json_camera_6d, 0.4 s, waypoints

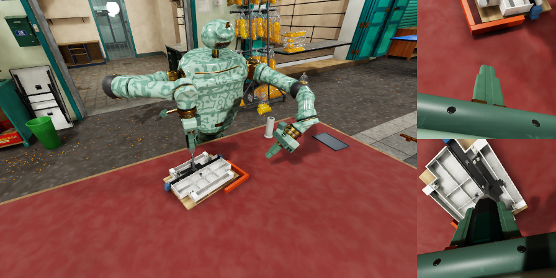R -70 14 752, 5 83 55, -25 -53 81, 33. L 260 69 814, -61 72 34, -17 -54 83, 0. Base. Camera 598, -5 -83 -55
{"right": {"position": [-0.070, 0.014, 0.752], "rotation": [-0.968, 0.177, -0.179, -0.247, -0.528, 0.813], "gripper": 0.033}, "left": {"position": [0.260, 0.069, 0.814], "rotation": [-0.776, -0.446, -0.446, -0.166, -0.537, 0.827], "gripper": 0.000}, "base": [0.000, 0.000, 0.000]}

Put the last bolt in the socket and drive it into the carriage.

{"right": {"position": [-0.070, 0.011, 0.751], "rotation": [-0.968, 0.178, -0.178, -0.247, -0.528, 0.813], "gripper": 0.000}, "left": {"position": [0.260, 0.069, 0.814], "rotation": [-0.777, -0.447, -0.443, -0.164, -0.535, 0.829], "gripper": 0.000}, "base": [0.000, 0.000, 0.000]}
